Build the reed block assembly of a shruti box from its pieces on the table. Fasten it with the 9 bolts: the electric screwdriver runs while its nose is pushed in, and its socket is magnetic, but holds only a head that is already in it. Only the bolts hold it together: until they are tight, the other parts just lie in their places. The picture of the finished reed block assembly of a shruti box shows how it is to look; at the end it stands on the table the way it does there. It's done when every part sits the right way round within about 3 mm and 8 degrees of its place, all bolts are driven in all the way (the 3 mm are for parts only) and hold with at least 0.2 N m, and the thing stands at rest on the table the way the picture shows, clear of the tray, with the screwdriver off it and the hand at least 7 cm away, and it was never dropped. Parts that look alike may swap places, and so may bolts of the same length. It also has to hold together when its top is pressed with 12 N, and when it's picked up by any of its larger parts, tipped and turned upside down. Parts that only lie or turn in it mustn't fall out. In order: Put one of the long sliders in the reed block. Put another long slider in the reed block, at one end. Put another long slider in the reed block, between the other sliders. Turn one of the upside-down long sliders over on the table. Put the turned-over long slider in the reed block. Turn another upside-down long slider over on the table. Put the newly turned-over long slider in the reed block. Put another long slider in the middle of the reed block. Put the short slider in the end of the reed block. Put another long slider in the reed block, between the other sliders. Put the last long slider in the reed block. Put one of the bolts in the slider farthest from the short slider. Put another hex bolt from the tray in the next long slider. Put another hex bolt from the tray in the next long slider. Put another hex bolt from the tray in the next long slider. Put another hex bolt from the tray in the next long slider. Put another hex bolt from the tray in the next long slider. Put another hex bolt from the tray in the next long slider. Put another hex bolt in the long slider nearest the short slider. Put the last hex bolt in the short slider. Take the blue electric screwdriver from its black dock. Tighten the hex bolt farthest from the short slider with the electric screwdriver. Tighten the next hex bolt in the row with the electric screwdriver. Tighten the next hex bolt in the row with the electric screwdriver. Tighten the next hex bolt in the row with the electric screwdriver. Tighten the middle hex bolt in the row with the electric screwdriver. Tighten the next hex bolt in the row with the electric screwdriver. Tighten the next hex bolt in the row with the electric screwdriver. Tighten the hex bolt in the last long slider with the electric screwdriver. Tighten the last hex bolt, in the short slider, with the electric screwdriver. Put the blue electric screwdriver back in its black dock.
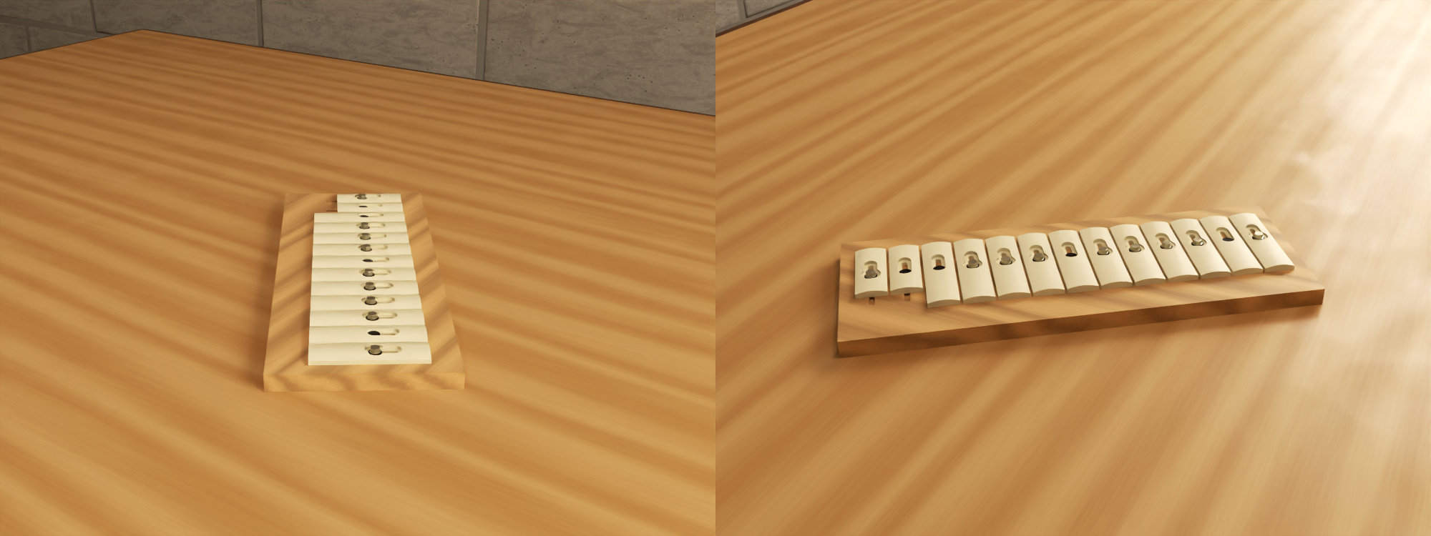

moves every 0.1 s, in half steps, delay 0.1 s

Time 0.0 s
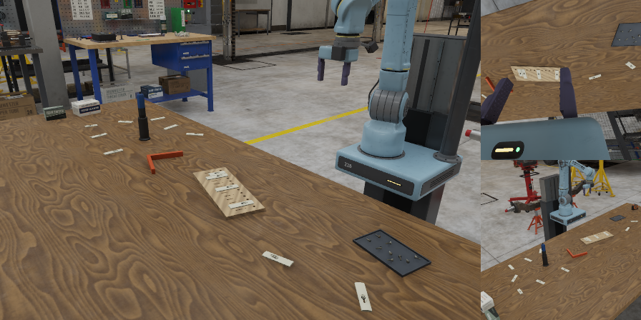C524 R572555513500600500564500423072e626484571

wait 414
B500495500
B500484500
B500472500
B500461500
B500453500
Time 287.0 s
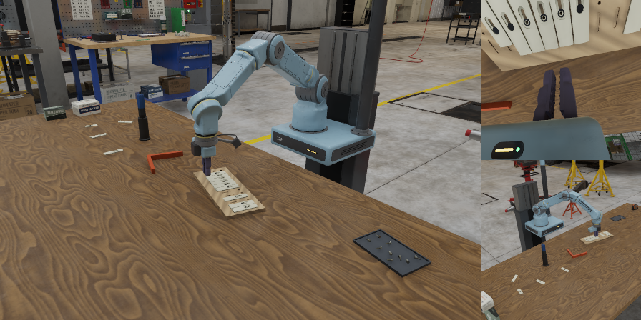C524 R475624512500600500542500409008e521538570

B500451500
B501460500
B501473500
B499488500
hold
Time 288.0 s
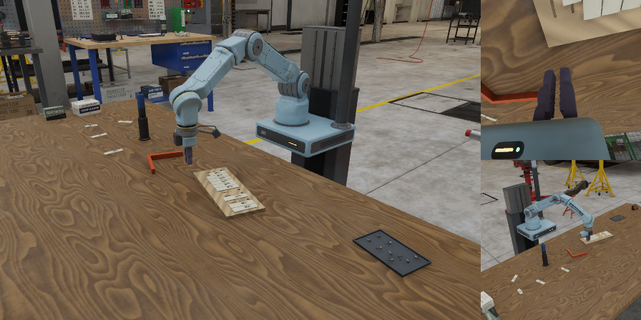C524 R460624530500600500542500409008e506538588

hold
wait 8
R498494501
R492482503
R478470511498498504520
R459462522496494508500
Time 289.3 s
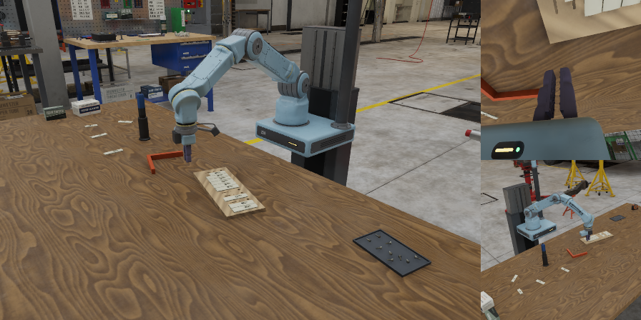C524 R459621531500600499542500409008e506537589

R439464532496492511500
R424472541494490512500
R416478544494490512500
R414482546492490513500
R414488546492490513500
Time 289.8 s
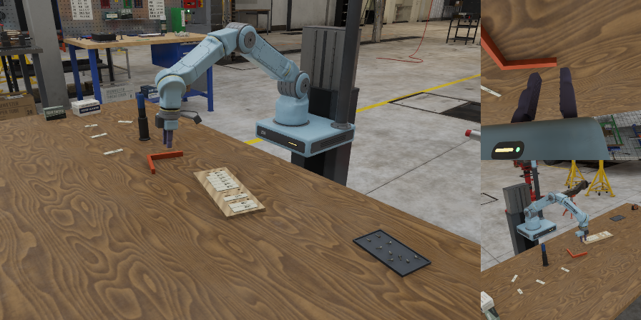C524 R440613541490599494550500413028e500533597

R416494547492490513500
R413498547491490514500
R413500544491490514500
R413500544492490513500
R414504546492490513500
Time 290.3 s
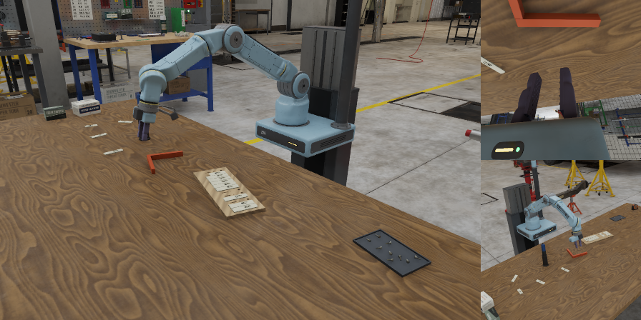C524 R416612553478596484558500419028e489534607

R414510546489490513500
R414512546489490513500
R416516547489490513500
R419522545489490513500
R419530542490490510500
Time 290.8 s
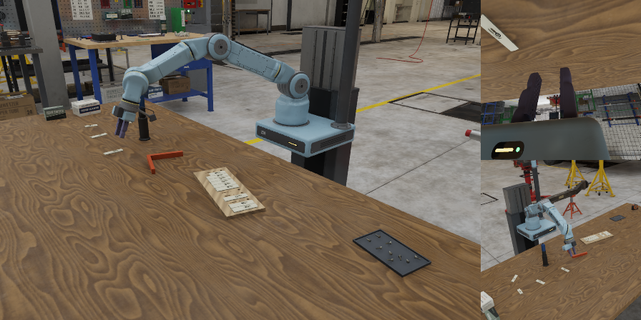C524 R393615566470591473566500425028e477543618

R424538539490492510500
R436542535492492509500
R453544524493494508500
R471542514
R488532507497500502500
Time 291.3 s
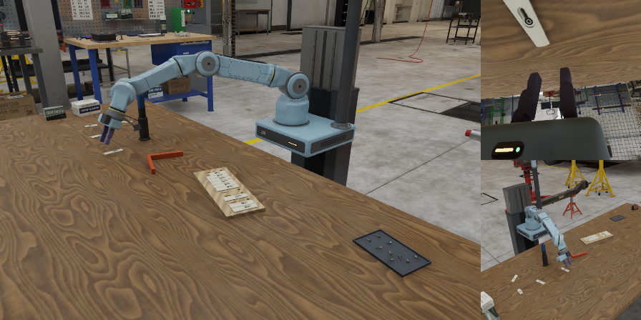C524 R376626575465587465571500430028e466561627

R495520504498500501500
hold
hold
hold
hold
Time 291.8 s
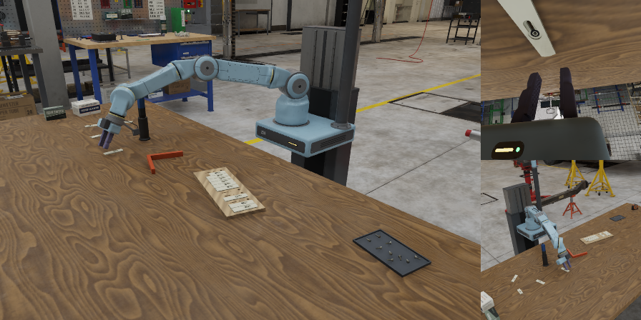C524 R375630575465586464571500430028e464565628

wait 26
R500506500
R500512503
R500518503
R500518503
R500518503
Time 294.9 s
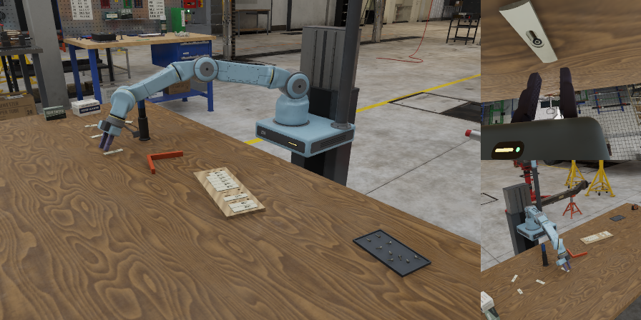C524 R375632576465586464571500430028e464566628

R500514503
R500512500
R500510497
R500506500
R500502500500500500487
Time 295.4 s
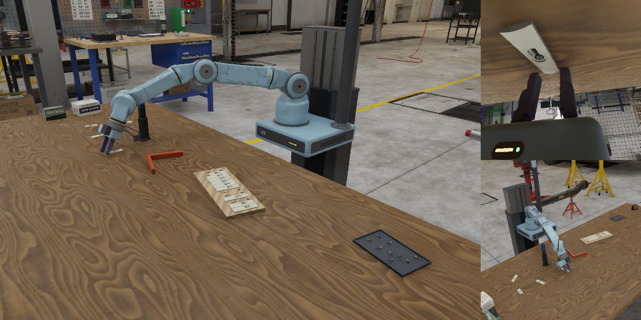C524 R375636576465586464571500430028e463568628

hold
hold
hold
hold
R500500500500500500493
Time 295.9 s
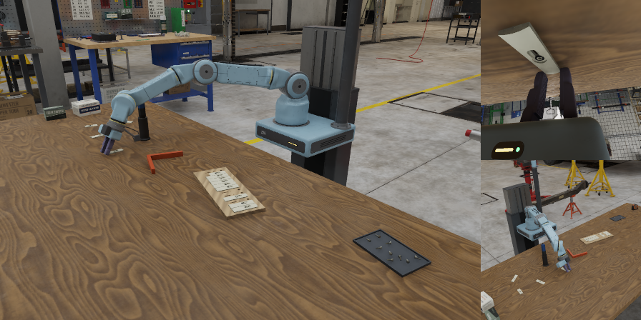C524 R375636576465586464571500430019e463569628

R500500500500500500504
hold
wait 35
R500492500
R500478500
R500460500
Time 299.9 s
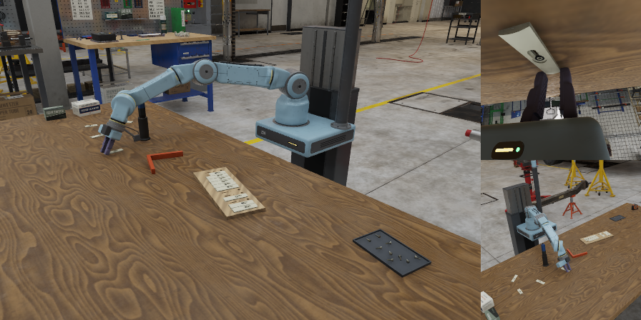C524 R375635576465586464571500430019e463568628

R500446500
R500444500
R500460503
R498478501
R500492500
